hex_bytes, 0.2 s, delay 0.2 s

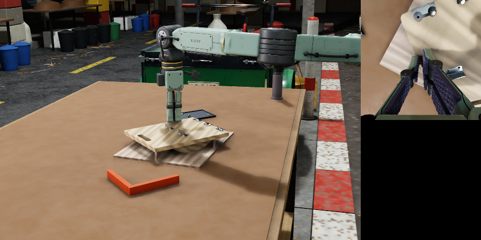R -30 422 1496, 0 100 0, 20 0 -98, 6. Base. Camera 483, -1 28 96, 100 2 0

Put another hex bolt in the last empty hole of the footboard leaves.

7F68027F8800800800D69800800800
